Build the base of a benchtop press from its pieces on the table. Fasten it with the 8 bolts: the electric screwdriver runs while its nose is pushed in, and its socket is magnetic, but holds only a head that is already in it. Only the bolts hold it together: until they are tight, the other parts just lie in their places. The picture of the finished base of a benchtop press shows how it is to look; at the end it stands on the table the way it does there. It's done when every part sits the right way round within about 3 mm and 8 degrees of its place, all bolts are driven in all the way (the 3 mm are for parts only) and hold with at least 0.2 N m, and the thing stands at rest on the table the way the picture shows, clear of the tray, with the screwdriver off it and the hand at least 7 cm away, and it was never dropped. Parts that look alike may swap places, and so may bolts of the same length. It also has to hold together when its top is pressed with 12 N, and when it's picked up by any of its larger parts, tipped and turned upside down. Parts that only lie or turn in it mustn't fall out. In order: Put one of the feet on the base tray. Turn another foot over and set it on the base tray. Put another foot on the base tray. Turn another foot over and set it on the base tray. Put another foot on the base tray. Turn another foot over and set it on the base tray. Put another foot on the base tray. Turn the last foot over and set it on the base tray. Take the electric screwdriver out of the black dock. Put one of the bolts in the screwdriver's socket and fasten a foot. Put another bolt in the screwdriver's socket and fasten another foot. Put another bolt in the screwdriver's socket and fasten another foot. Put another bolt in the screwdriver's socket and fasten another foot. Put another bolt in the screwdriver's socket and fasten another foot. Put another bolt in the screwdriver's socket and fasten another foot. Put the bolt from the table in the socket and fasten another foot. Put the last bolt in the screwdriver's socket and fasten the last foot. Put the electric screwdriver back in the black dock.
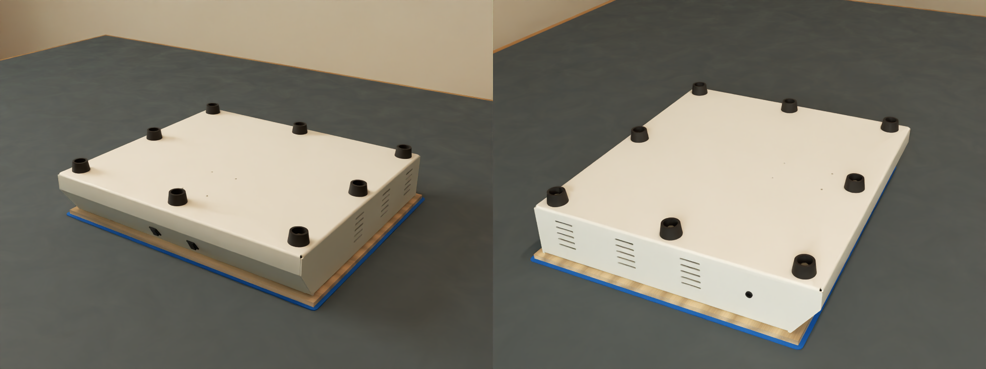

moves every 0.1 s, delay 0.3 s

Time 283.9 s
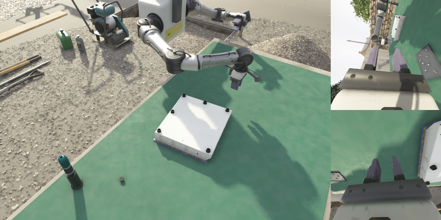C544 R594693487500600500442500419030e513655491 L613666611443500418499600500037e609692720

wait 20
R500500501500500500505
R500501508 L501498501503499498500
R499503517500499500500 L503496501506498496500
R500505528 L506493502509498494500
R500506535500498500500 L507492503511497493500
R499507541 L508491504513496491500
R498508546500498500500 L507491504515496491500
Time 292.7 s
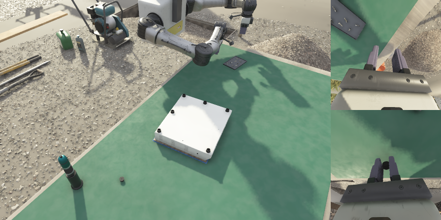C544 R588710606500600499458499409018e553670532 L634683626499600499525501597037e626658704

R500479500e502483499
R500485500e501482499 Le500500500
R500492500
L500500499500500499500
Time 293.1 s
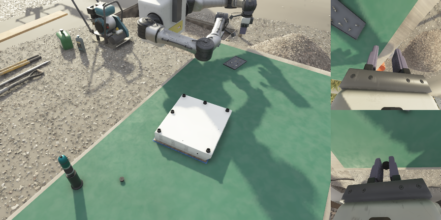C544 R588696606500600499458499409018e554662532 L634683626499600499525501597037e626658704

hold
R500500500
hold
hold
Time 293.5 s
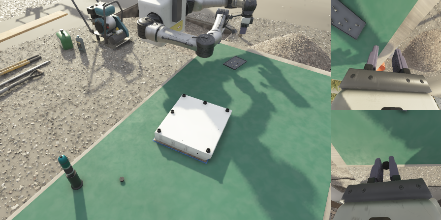C544 R588691606500600499457499409018e554657532 L634683625500600499525501597037e626658704

B501500499
B505500493
B511500484
B518501473
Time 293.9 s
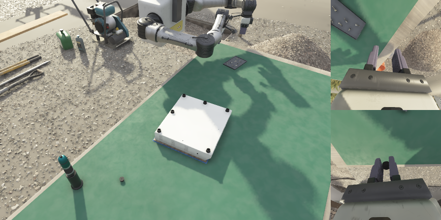C544 R588691606500600499457499409018e554657532 L633683625500600499525501597037e626659704

B525501463
B532501455
B538503446
B543505439
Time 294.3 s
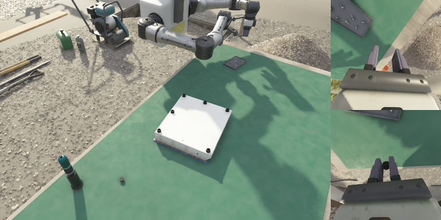C544 R591692597500600499452499412018e554657527 L638683614500600499531501595037e633659695

B548507433
B552511428
B554515425
L501499500 B555518423
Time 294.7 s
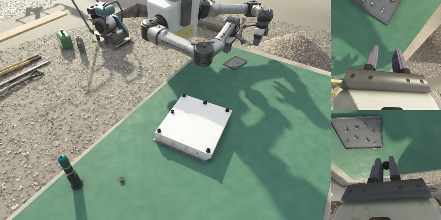C544 R600692572500600500438499422018e550657511 L648683581500600499547501588037e656659664

B555521421
B553524421
B550527423
B546529427
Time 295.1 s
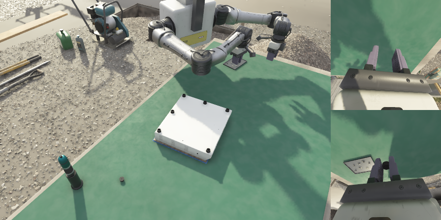C544 R608691539500600500421499438018e545657491 L657683537500600500566500575037e683659616

B541529430
B536528436
B531527442
B525525450
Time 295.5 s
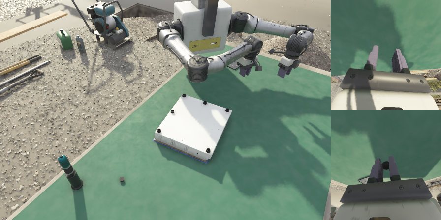C544 R612691510499600500409499458018e539657477 L659683496500600500582500558037e702658566

B519520460
B514516469
L498501502 B509511478
B505506489
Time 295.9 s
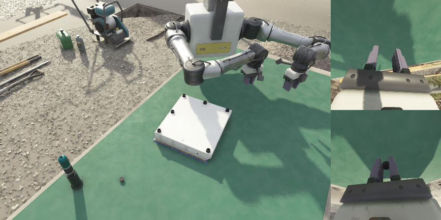C544 R612691492499600500403499474018e534657471 L656683470500600500590501543037e711658530

hold
hold
hold
hold
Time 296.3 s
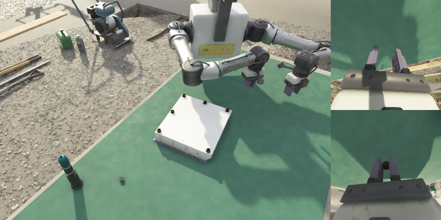C544 R612691487499600500402499479018e532657470 L654683463500600500592501538037e712658516

hold
hold
hold
hold
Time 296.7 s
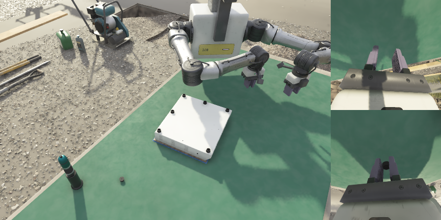C544 R611691487499600500402499479018e533657470 L654683463500600500592501538037e712658516

hold
hold
hold
hold
hold
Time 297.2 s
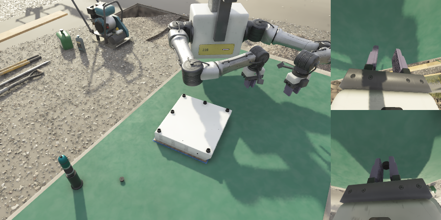C544 R612691487499600500402499479018e533657470 L654683463500600500592501538037e713658516

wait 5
R496500497 L500497500
R490501492 L499492500e500493499
R482501484500501500500 L499492499
R475501478500502500500 L499495499
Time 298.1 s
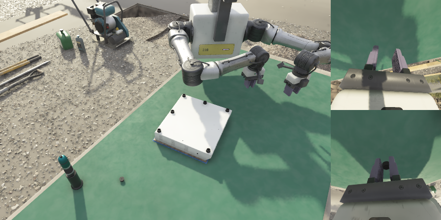C544 R611691487499600500402499479018e533657470 L654683463500600500592501538037e713658516

R470501473500502500500
R465502469500502500500 L500500500
R463502466500502500500
R463503465500502501500
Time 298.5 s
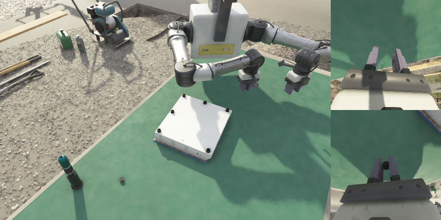C544 R603692479500600500402500481018e524658469 L654680463500600500592501538037e712656516

R463503466500502501500
R462503466500503500500 L500500500
R462503467
R462503466499502500500
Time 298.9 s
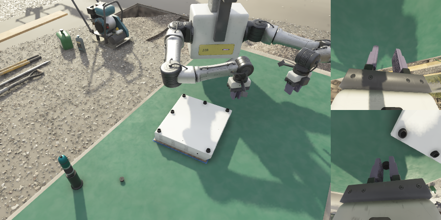C544 R587693464499600500401499484018e508659469 L654680463499600500592501538037e712656516

R463503466499503500500e474496507
R462502467500503500500
R461502466500502500500
R462503467500502500500
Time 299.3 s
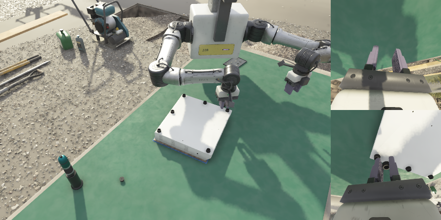C544 R571694449500600500401500488018e494660471 L654681463499600500592501538037e712656516

R463502467499502501500
R464502466499502501500
R463502465500503500500
R463502466
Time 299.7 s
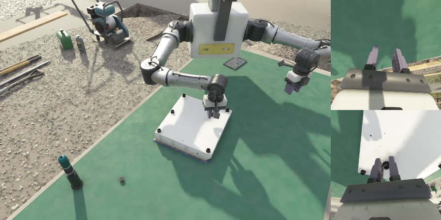C544 R554695434500600501400500491018e484659474 L654681463499600500592501538037e713656516

R463503466499502500500
R464503467499502500500
R466502470500502501500
R471501474500502501500
